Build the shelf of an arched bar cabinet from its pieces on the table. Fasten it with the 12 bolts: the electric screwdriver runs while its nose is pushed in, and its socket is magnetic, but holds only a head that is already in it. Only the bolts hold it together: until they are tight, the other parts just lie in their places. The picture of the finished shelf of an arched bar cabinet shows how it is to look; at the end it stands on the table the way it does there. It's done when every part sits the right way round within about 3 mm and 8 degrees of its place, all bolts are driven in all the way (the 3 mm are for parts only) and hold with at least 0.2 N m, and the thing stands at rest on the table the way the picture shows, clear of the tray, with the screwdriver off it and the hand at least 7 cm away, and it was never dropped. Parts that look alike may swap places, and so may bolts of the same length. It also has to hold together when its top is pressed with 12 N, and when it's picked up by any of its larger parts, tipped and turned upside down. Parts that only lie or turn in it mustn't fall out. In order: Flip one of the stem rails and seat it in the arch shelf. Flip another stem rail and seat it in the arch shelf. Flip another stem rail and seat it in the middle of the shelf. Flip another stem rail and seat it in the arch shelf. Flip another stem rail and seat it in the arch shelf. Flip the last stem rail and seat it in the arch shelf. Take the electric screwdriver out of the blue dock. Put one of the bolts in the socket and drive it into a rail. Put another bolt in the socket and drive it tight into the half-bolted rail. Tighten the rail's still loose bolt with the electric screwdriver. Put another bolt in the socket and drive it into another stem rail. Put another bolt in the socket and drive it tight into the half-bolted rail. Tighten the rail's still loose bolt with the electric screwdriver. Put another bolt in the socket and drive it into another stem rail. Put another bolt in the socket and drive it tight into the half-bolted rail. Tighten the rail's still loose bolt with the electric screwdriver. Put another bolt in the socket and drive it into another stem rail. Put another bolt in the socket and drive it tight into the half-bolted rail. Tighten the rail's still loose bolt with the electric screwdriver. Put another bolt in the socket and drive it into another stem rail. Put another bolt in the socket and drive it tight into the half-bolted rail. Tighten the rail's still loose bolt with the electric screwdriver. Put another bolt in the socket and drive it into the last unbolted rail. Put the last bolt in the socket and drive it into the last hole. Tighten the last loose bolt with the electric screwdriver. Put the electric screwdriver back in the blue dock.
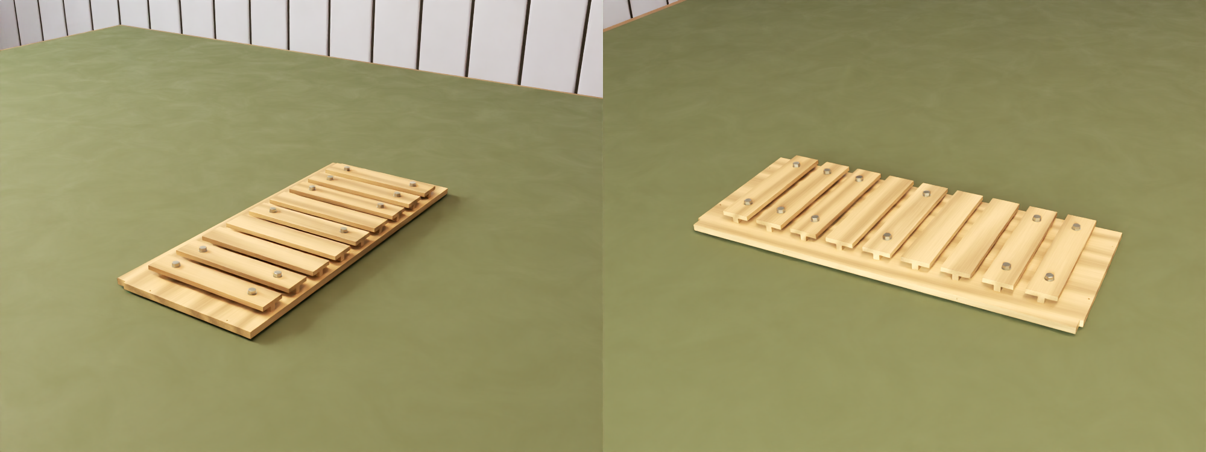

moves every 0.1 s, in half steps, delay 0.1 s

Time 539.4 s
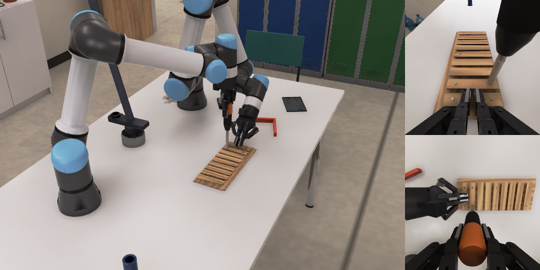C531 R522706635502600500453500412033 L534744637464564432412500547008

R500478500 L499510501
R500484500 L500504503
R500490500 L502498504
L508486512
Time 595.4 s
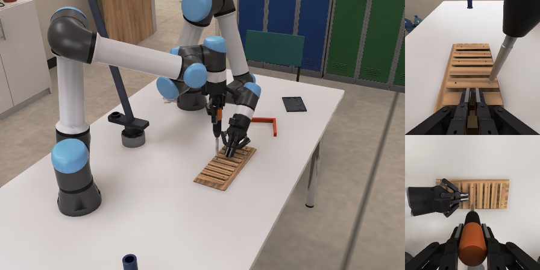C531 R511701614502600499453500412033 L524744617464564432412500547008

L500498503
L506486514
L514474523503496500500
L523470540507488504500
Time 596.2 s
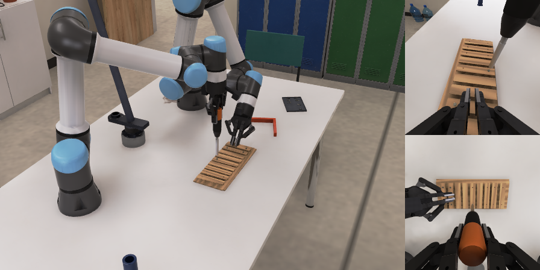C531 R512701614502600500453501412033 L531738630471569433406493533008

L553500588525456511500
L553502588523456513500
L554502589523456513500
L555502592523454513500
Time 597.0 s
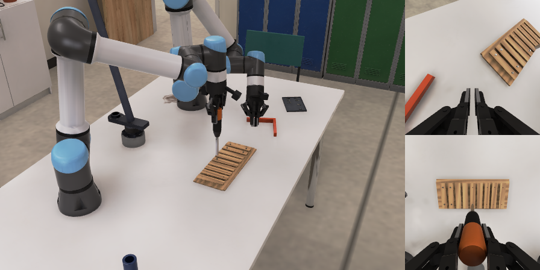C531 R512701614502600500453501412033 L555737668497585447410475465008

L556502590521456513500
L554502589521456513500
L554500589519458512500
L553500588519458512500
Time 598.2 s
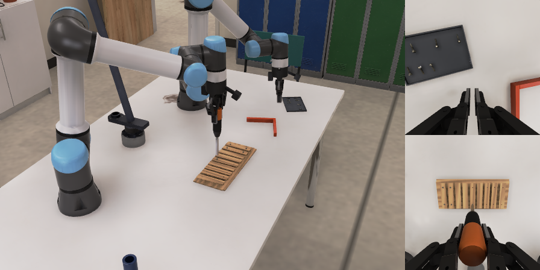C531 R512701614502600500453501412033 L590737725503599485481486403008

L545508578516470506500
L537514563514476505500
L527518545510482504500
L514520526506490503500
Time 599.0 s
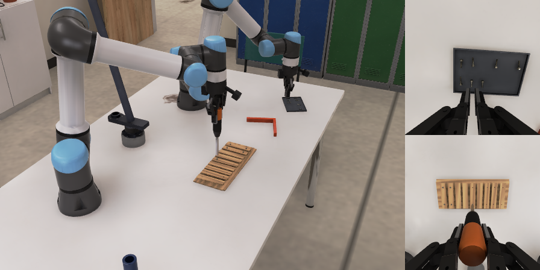C531 R512701614502600499453500412033 L602742745499600499508499400008

hold
hold
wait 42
L499506501500502500500
L497514503500504500500
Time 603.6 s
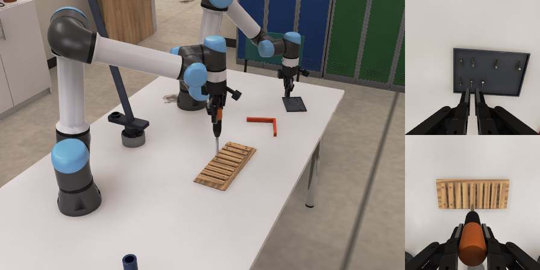C531 R512701614502600499453500412033 L602742745500600500508500400008

L499520501500506500500
L501520501500506500500
L501516501
L500514500
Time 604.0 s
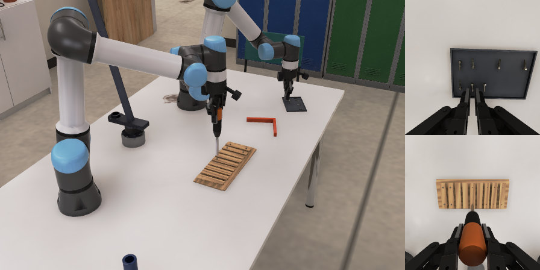C531 R511701614502600499453500412033 L602746745500600500504500400008

L500510500
hold
L500500503
L502500504
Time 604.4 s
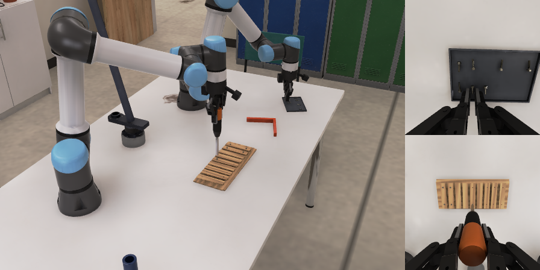C531 R512701614502600499453500412033 L602748745500600500504500400008

L506502503
L507502501
hold
hold
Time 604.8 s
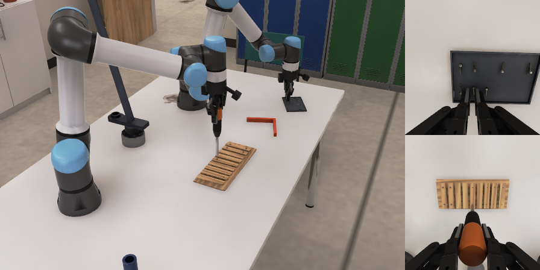C531 R512701614502600499453500412033 L603748746500600500504500400008

L500502500
L500502500500500500492
hold
hold
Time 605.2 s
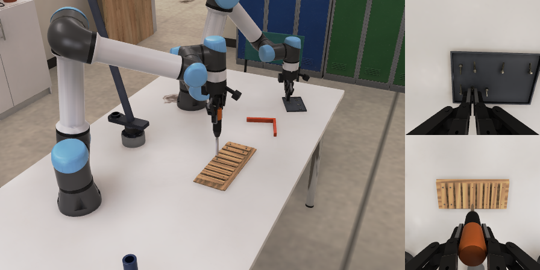C531 R512701614502600499453500412033 L603748746500600500504500400002

hold
hold
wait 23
R506498505504502498500 L499500501
R519498517511502494500 L499492501
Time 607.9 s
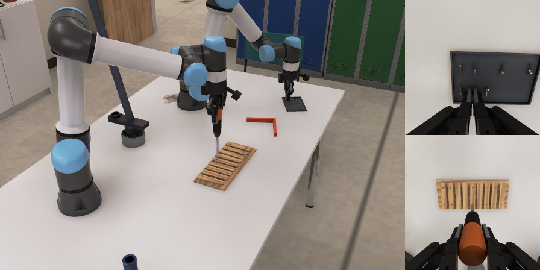C531 R512701614502600500453501412033 L603748746500600500504500400002

R537498533522502487500 L497484497500502500500
R558496552536504481500 L495474490497508500500
R570494566545504476500 L487472478493516502500
R573494571550500475500 L477472460487526502500
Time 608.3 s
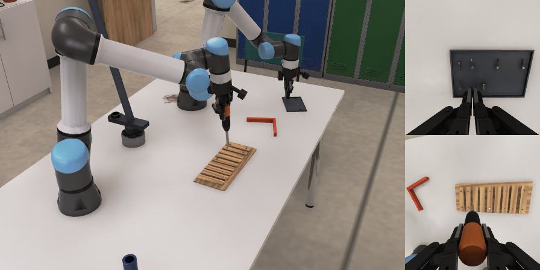C531 R521701623513597519452523415033 L602744745500600498500498400002

R564492563543496476500 L464478441482540502500
R549494547533496481500 L455490425477552501500
R531494528520498486500 L450498415473556500500
R513496512 L446502414470558497500
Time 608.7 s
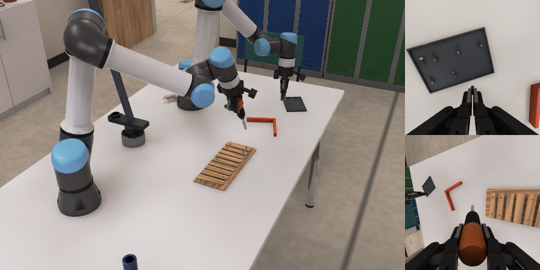C531 R534700635526586544460551424033 L593741731496599486468485406002

L444502415469560496500
L446506414468560493500
L447504409468558490500
L444502410467556489500
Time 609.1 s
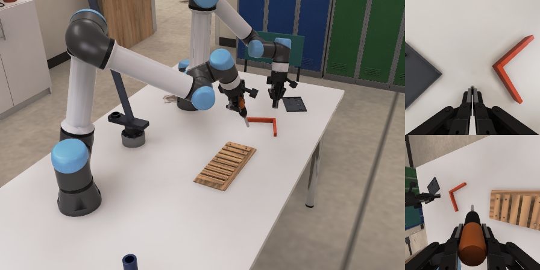C531 R535700635528584546461553425033 L581742712489594468431470434002

L444500410465558485500
L446502414464556484500
L446502411464556484500
R500498500503500500500 L446502414464554481500
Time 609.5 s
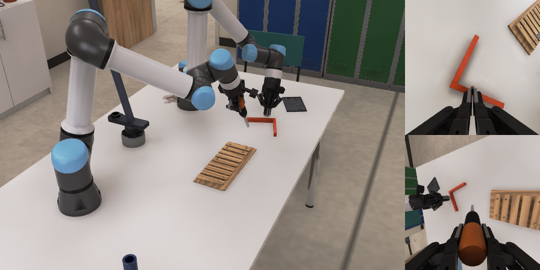C531 R535700635527585546461553425033 L569742693482586452408468477002

L444502415462554479500
L444502415461554478500
L447498418462550479500
L450496423465542482500
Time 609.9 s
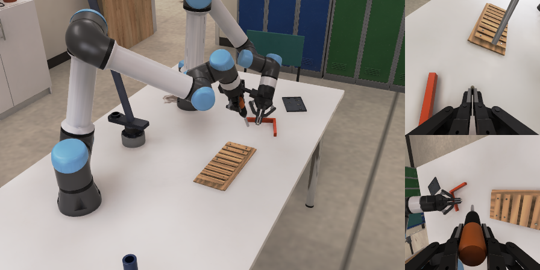C531 R535699636527584547461554426033 L557742675472574439404482523002

L458492433471534485500
L469488448478524488500
L480484466487514494500
L489486479494506497500
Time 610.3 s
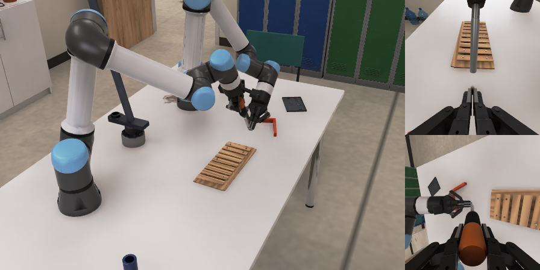C531 R535700636527584547461554426033 L549740662464566434411498546002

L495492490497502500500
hold
hold
hold
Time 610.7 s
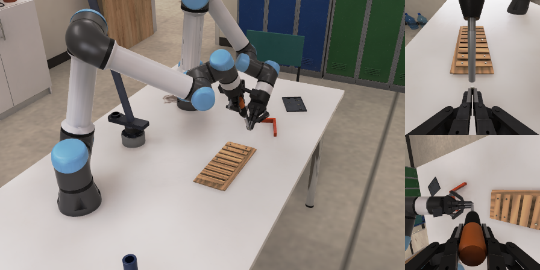C531 R535700635527584547461554426033 L548738660463565433412499547002

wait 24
L500498500
L499496499
L500492497
L498490496
L498488496
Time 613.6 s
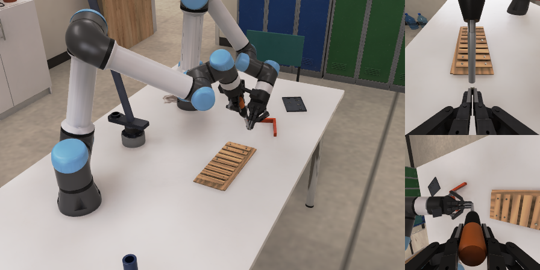C531 R535700636527584547461554426033 L548738660464565433412499547002

L498486496
L497488495
L498490493
L498492493
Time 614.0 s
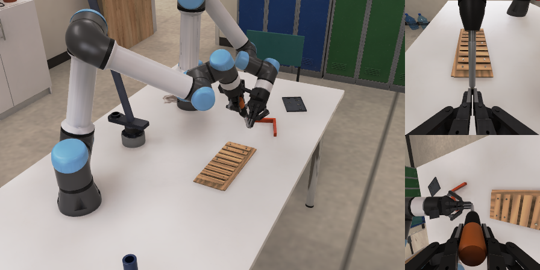C531 R535699635527584547461554426033 L547735659464565433412499547002

L498492493
L498492493
hold
R500506503500500500500 L500496497
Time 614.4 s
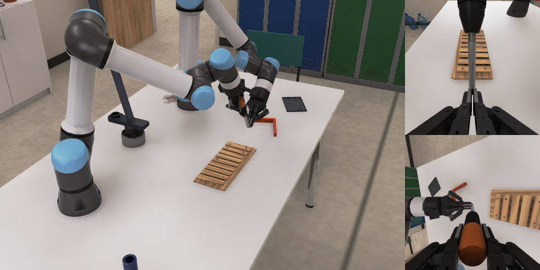C531 R535699635527584546461554425033 L547734658464565433412499547002

L500502500
L500504500
L501504501
L501502501
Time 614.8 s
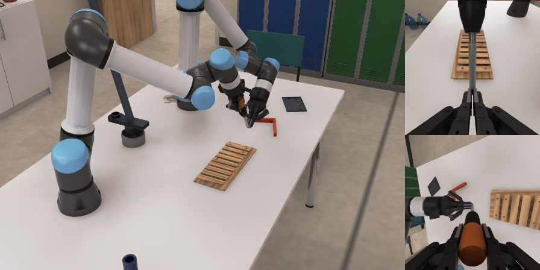C531 R535699635527584546461554425033 L547735658463565433412499547002

R500502500 L501502501
hold
hold
hold
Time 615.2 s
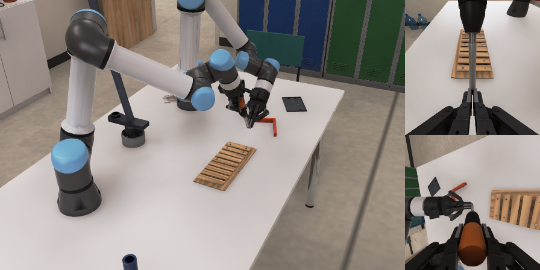C531 R535700635528584547461554426033 L547735658463565433412499547002

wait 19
L500500500500500500514
L500500500500500500508
hold
hold
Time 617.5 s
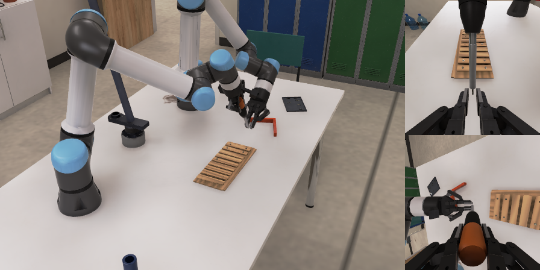C531 R535700635527584546461554425033 L547735658463565433412499547014

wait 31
R500496500
R499494499 L500498503
R497488495 L503496505
R497486489 L505494507
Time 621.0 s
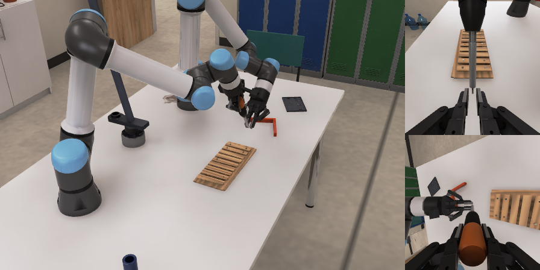C531 R534699635527584546461554425033 L547735659463565433412499547014

R494484476492502503500 L501496501501500499500
R491484459481502510500 L494498492501500499495
R487482437470502516500 L486502474503502500500
R484484419459502522500 L476506455504502498500
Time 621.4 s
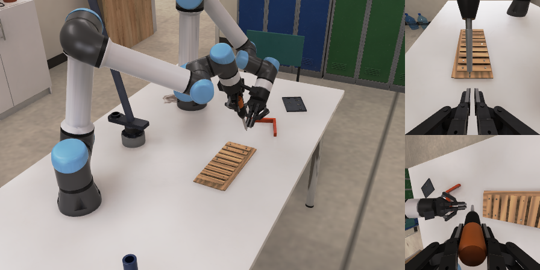C531 R533696628524590538458545421033 L547734658464565434412500548008

R481492413455502524500 L467510438504500498500
R481500416455498524500 L462510428503500497500
R485510433464496519500 L458510427
R490518454475496513500 L453510426
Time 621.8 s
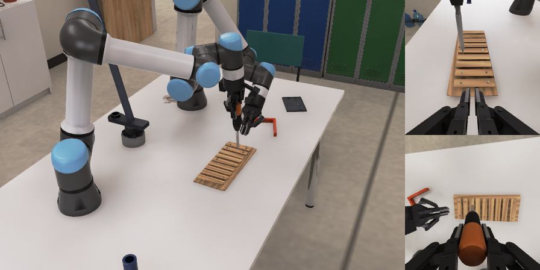C531 R529695610507599508453510413033 L540736644464568436413499549008

R496522475485498508500 L453512426
R498518490 L456514426497498500500
R500510497 L459514429494498500500
L462514434493498502500
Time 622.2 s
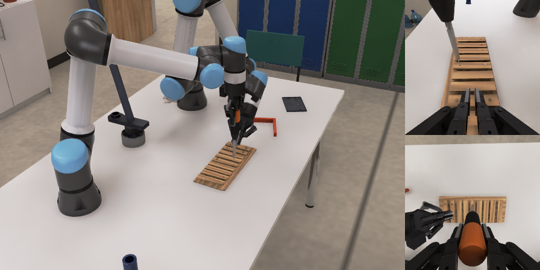C531 R528700606502600499453500412033 L530739628464568436413499548008

L469516448495498503500
L475518459495498503500
L486518474
L494518489497498500500
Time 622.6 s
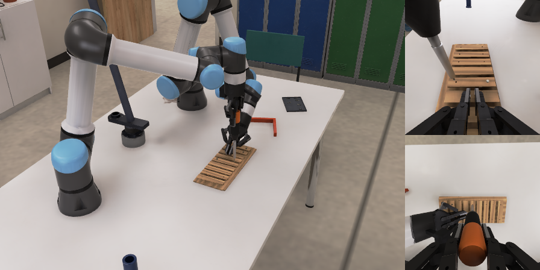C531 R528700606502600499453500412033 L524742618463565434412499548008

L497516497
L500512500
L501512499
L503514500
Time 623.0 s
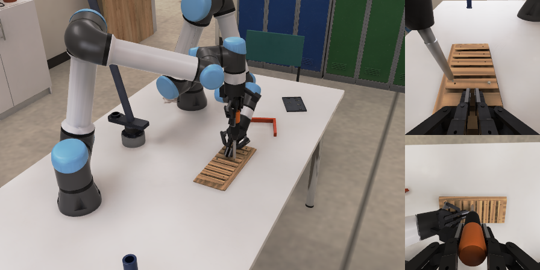C531 R528700606502600499453500412033 L523744617464564433412500547008

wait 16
L500514500
hold
hold
hold
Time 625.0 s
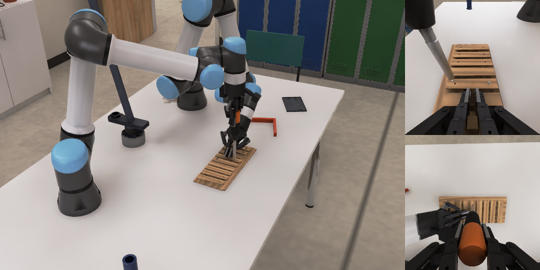C531 R528700606502600499453500412033 L523744617464564432412500547009

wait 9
R500500500
R500504497
R500508497
R499510499
R497510500
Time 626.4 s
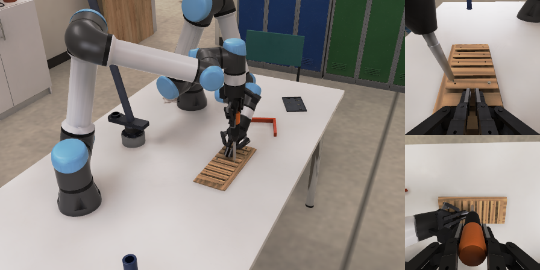C531 R528701605502600499453500412033 L523744617464564432412500547009

R500510500
R501506501
R501504501
R500504500
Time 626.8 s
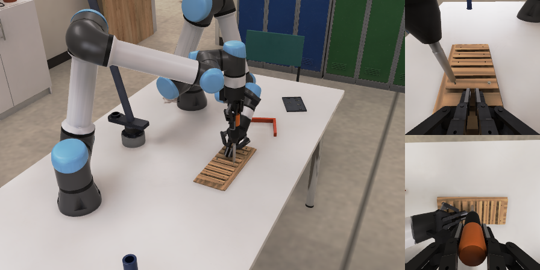C531 R528703605502600499453500412033 L523744617464564432412500547009

hold
R500498500
hold
hold
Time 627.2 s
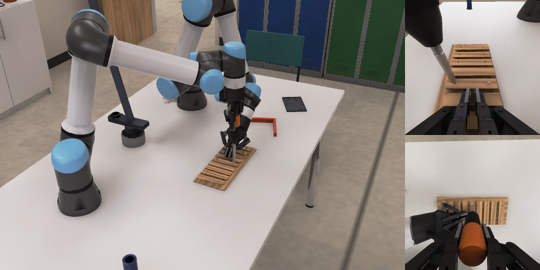C531 R528704605502600499453500412033 L523744617464564432412500547009

hold
hold
hold
hold
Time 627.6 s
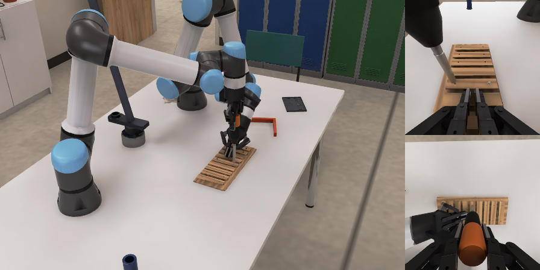C531 R528704605502600499453500412033 L523744617464564432412500547009

hold
hold
hold
hold
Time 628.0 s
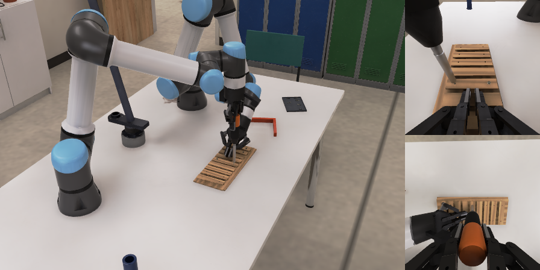C531 R528704605502600499453500412033 L523744617464564432412500547009

hold
hold
hold
hold
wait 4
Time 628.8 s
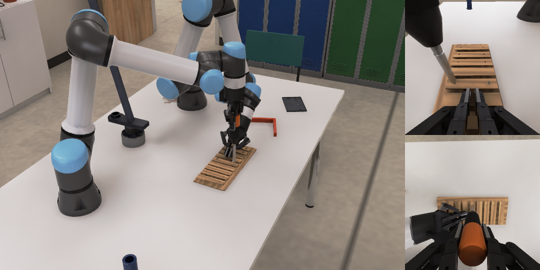C531 R528704605502600499453500412033 L523744617464564432412500547009

hold
hold
R500500500
R499502499
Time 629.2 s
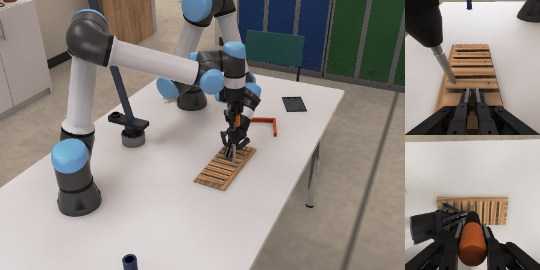C531 R528704605502600499453500412033 L523744617464564432412500547009

hold
R500500500
hold
R501502501
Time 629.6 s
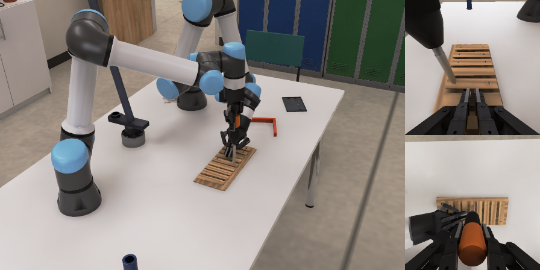C531 R528704605502600499453500412033 L523744617464564432412500547009

R500502500
R500504500
R500502500
R500504500
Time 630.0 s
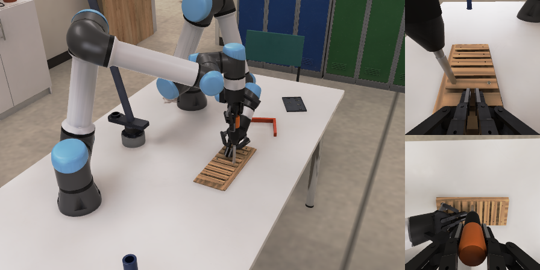C531 R528705605502600499453500412033 L523744617464564432412500547009

R499502501
R496504502
hold
R498502496
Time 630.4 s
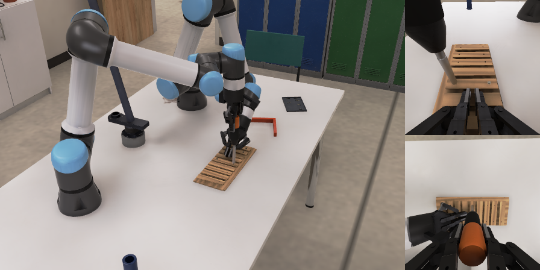C531 R527706606503600499453500412033 L523744617464564432412500547009

R503502494
R505502497
R506502500
R504502501
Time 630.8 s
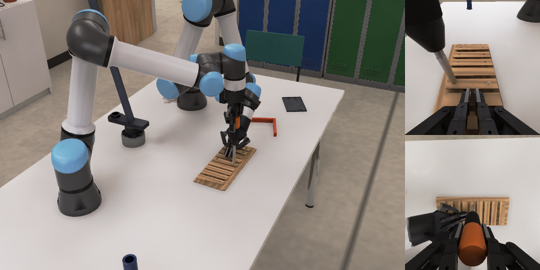C531 R528705605502600500453501412033 L523744617464564432412500547009

R502502504
R500502506
R497502506
R496502502
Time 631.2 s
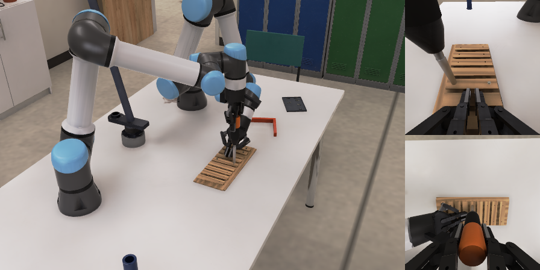C531 R528705606502600499453500412033 L523744617464564432412500547009

R496504499
R497504497
R498502496
R501502496
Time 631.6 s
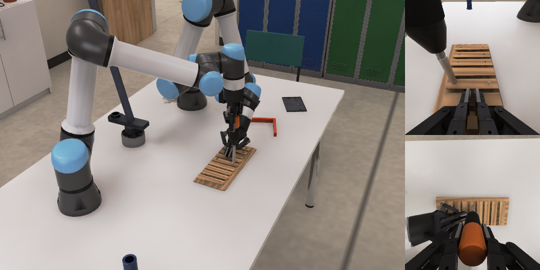C531 R527706606503600499453500411033 L523744617464564432412500547009

R501504499
R501504501
hold
hold
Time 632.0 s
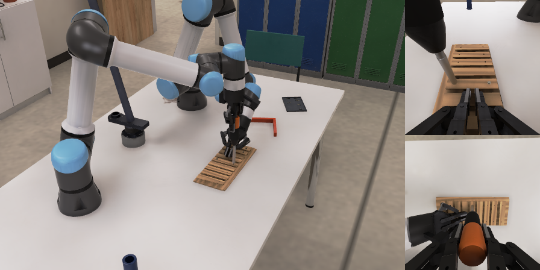C531 R528706606502600499453500412033 L523744617464564432412500547009

R500506500
hold
R500506500
R500506500
R500508500
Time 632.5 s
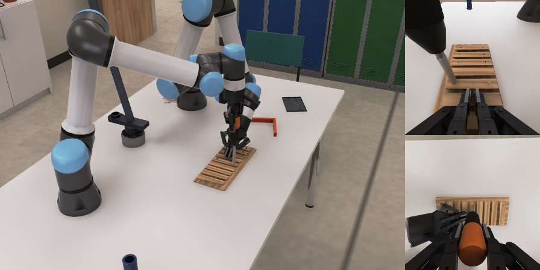C531 R528706606502600499453500412033 L523744617464564432412500547009

hold
R501508501
hold
R500508500
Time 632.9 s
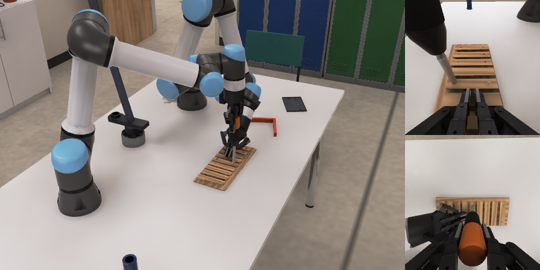C531 R528706606502600499453500412033 L523744617464564432412500547009

hold
R500508500
R500508500
R500510500
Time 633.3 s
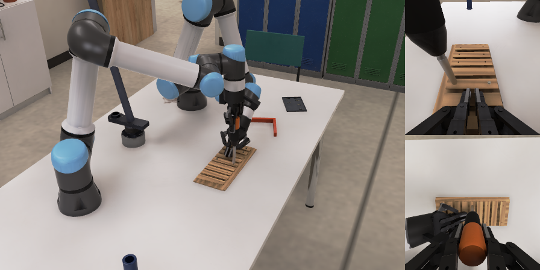C531 R528707606502600499453500412033 L523744617464564432412500547009

hold
R500510500
hold
R500512500
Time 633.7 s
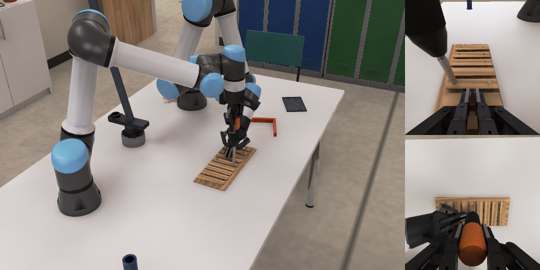C531 R528707606502600499453500412033 L523744617464564432412500547009

hold
hold
hold
hold
